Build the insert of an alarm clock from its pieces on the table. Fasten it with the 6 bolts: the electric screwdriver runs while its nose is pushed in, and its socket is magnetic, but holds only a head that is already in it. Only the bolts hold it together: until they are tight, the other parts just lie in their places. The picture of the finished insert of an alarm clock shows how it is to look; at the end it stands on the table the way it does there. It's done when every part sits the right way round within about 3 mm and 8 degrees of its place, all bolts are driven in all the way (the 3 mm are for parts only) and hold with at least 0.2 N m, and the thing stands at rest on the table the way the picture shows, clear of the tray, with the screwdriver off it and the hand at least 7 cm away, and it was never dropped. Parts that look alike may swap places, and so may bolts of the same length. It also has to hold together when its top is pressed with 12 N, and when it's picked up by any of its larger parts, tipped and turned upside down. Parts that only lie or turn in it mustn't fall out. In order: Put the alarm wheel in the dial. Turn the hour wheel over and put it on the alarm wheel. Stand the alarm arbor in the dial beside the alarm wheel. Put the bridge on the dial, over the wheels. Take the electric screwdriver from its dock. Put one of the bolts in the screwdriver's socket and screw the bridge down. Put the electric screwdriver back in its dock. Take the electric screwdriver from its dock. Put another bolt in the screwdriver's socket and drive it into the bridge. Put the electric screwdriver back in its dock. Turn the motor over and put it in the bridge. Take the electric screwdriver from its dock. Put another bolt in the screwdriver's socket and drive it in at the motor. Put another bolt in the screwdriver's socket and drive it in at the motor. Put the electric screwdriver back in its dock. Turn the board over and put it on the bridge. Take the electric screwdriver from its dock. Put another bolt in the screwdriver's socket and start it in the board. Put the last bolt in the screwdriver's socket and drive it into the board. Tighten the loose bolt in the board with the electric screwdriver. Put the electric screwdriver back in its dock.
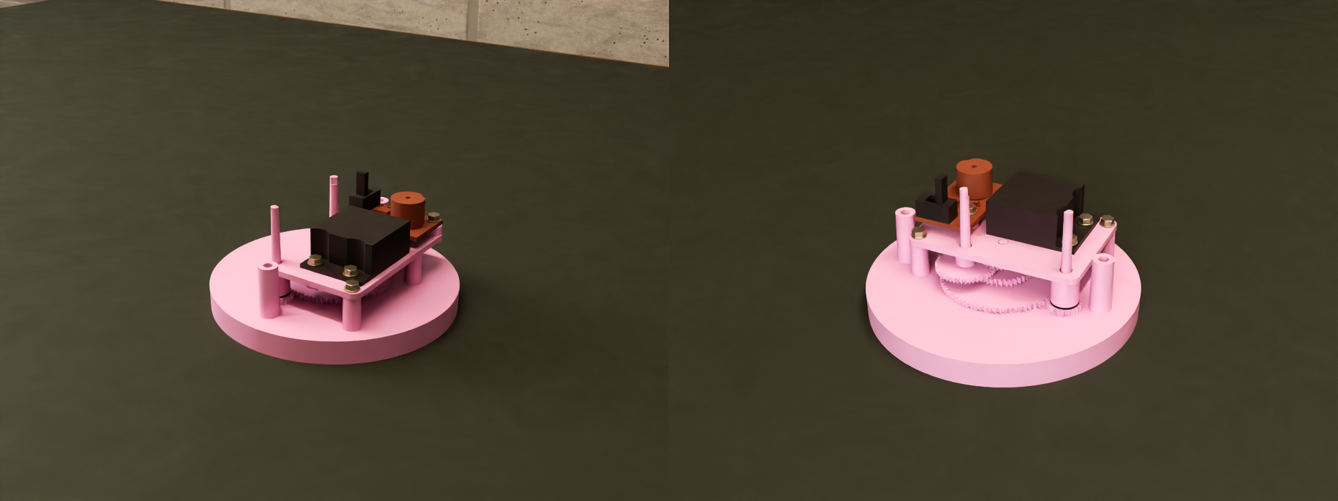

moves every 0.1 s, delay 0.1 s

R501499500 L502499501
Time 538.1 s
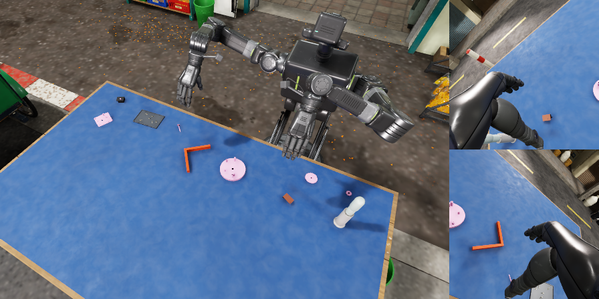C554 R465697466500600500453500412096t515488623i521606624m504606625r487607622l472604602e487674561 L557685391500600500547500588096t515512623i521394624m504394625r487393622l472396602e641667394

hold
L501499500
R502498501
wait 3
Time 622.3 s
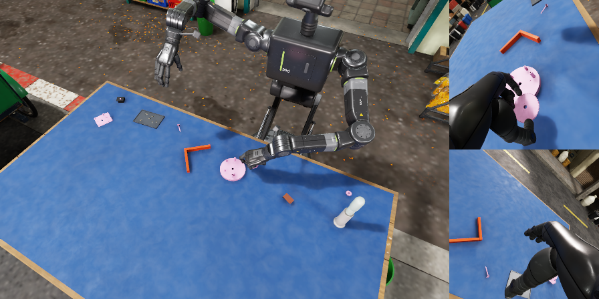C554 R444679478500600500453500412096t515488623i521606624m504606625r487607622l472604602e468649574 L525752413503599511599499485031t515485611i516422611m506455563r490457556l478458551e620701412

L459500501501511501500
L471502500501508501500
L485508499501505501500
L493513500500503500500
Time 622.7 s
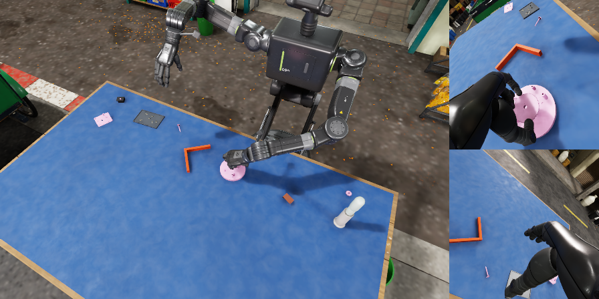C554 R444679478500600500453500412096t515488623i521606624m504606625r487607622l472604602e468649575 L509753413504599513595500470031t515485611i516422611m506455563r490457556l478458551e603701418

L498516500
L500515499
L501511499
hold
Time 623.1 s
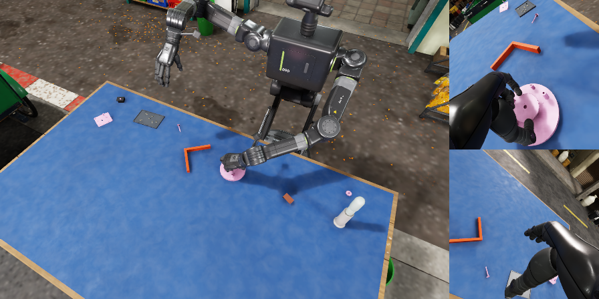C554 R444679478500600500453500412096t515488623i521606624m504606625r487607622l472604602e468649575 L508760413505599513595500469031t515485611i516422611m506455563r490457556l478458551e600704421

hold
hold
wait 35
Lt500494498
hold
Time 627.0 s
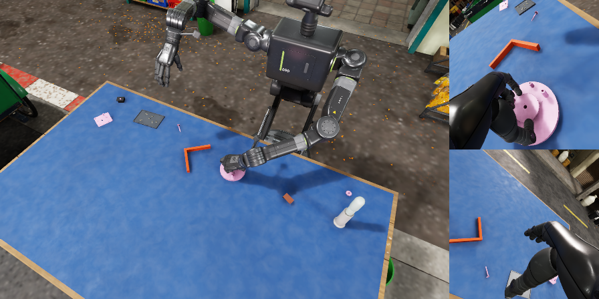C554 R444679478500600500453500412096t515488623i521606624m504606625r487607622l472604602e468649575 L508761413505599513595500469031t515485611i516422611m506455563r490457556l478458551e600704421

hold
hold
Lt500495499
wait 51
L501500500
L500501499502500500500
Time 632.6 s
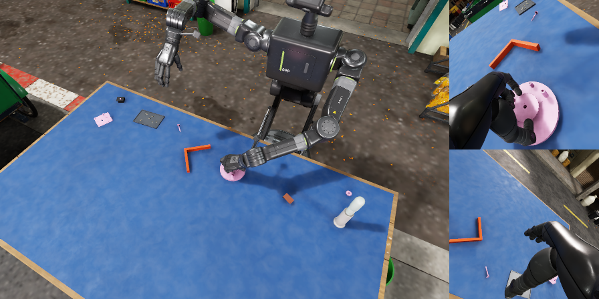C554 R444679478500600500453500412096t515488623i521606624m504606625r487607622l472604602e468649575 L508761413505599513595500469031t515484610i516422611m506455563r490457556l478458551e600704421

L499502500
L500501500501500499500
L501500500
L501500500
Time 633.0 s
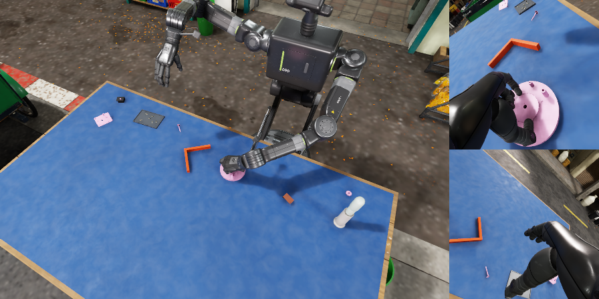C554 R444679478500600500453500412096t515488623i521606624m504606625r487607622l472604602e468649575 L507762413506599515595499469031t515484610i516422611m506455563r490457556l478458551e598704422

hold
L501500500
hold
L501499500
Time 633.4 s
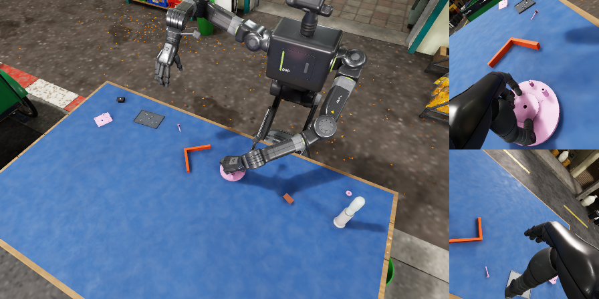C554 R444679478500600500453500412096t515488623i521606624m504606625r487607622l472604602e468649575 L507762412506599515595499469031t515485610i516422611m506455563r490457556l478458551e598704422

hold
hold
L501499501
hold
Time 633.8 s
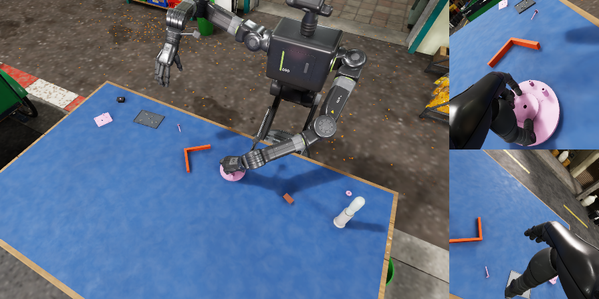C554 R444679478500600500453500412096t515488623i521606624m504606625r487607622l472604602e468649575 L507762412506599515595499469031t515485610i516422611m506455563r490457556l478458551e598704422

L501500500
hold
hold
hold
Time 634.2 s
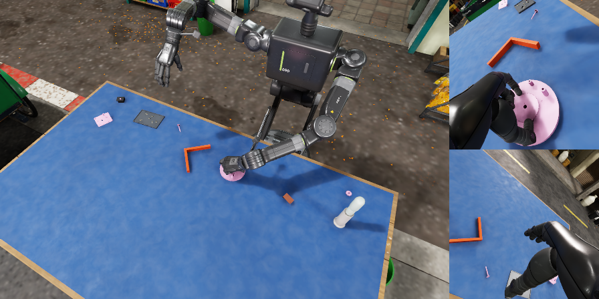C554 R444679478500600500453500412096t515488623i521606624m504606625r487607622l472604602e468649575 L507763412506599515595499469031t515484610i516422611m506455563r490457556l478458551e597704423

hold
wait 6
L501499501
hold
L501500501
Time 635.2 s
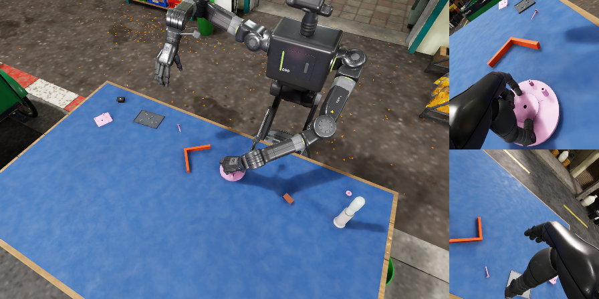C554 R444679478500600500453500412096t515488623i521606624m504606625r487607622l472604602e468649575 L507763412506599515595499469031t515484610i516422611m506455563r490457556l478458551e597704423

hold
hold
hold
hold
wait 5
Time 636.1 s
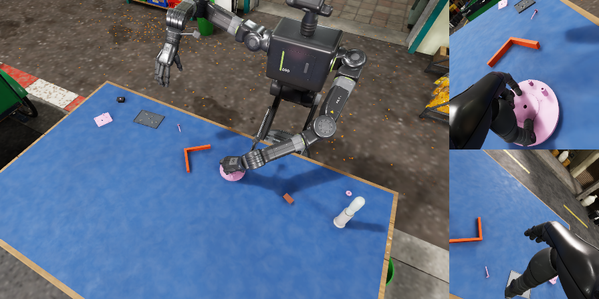C554 R444679478500600500453500412096t515488623i521606624m504606625r487607622l472604602e468649575 L507763413506599515595499469031t515484610i516422611m506455563r490457556l478458551e597705423

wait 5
Lt500496500
Lt500498500i500502500
L501497500t500500501i500500501
Lt500501502i500499502
L501497500t499502503i500498503
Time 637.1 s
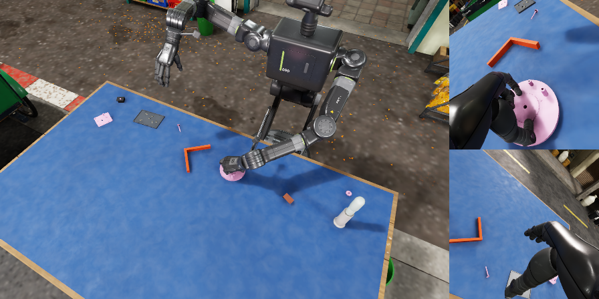C554 R444679478500600500453500412096t515488623i521606624m504606625r487607622l472604602e468649575 L507762413506599515595499469031t515485611i516422611m506455563r490457556l478458551e597704423

L502494500t500502502i500498502m500501502r500501501l500501501
L502489500t500502501i500498501m500501505r500502503l500500503
L501484500m500500506r500502506l501502505
L500479501t500502500m500500506l500501503e502488494
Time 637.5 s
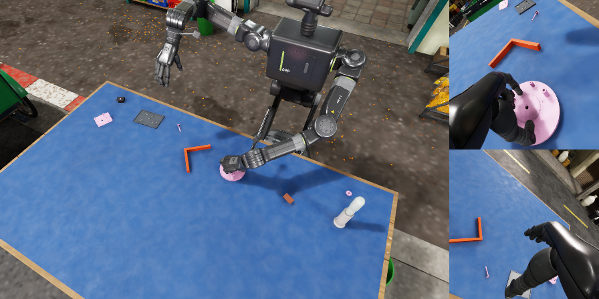C554 R444679478500600500453500412096t515488623i521606624m504606625r487607622l472604602e468649575 L507759412506599515595499469035t515487613i516419614m506456567r490459559l478459554e598703422

L501472500i499499500m500500506l501503504
L502467500m500501505r500500502
L502470500r500500502l501501503
L502479501i500499500r500500502
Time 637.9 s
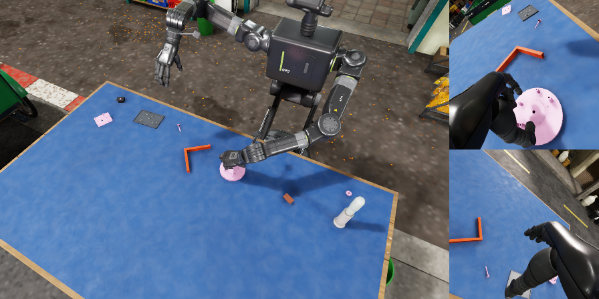C554 R444679478500600500453500412096t515488623i521606624m504606625r487607622l472604602e468649574 L507747412506599514595499469036t515489613i515418614m506457574r490460563l479462558e600697418

L501488501r500500502
Lr500500502l500500501
Lr500500502
hold
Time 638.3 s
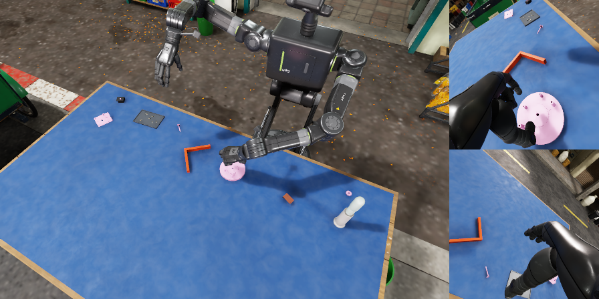C554 R444679478500600500453500412096t515488623i521606624m504606625r487607622l472604602e468649574 L507744412506599515595499469036t515489613i515417614m506457574r490460566l479461559e600696418

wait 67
L501496500
L501490501
L503484505
L507482511
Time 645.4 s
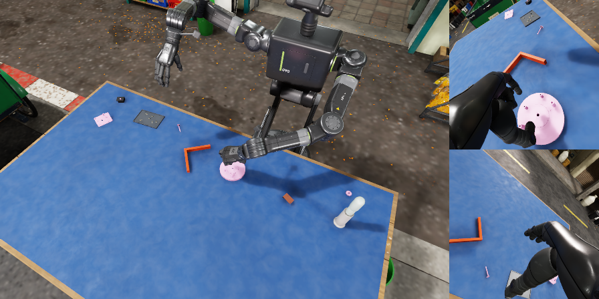C554 R444679478500600500453500412096t515488623i521606624m504606625r487607622l472604602e468649574 L507742413506599515595499469036t515489613i515417614m506457574r490460566l479461559e601695417

L513484520e519495491
L520489531
L522493537
L520494537
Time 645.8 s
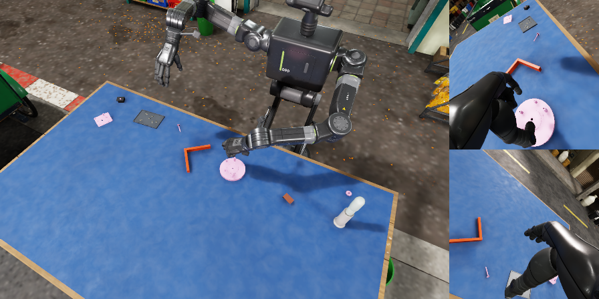C554 R444679478500600500453500412096t515488623i521606624m504606625r487607622l472604602e468649575 L513737423505599514595499469036t515489613i515417614m506457574r490460566l479461559e611694413

L515493530
L510495521
L507497512e505497498
L504498506
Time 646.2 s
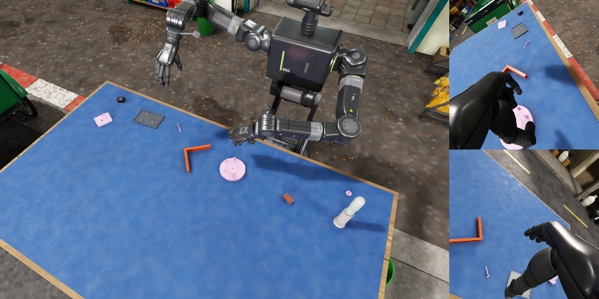C554 R444679478500600500453500412096t515488623i521606624m504606625r487607622l472604602e468649575 L518735434505599514595499469036t515489613i515417614m506457574r490460566l479461559e615694411

hold
hold
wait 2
B500501500
B500505500
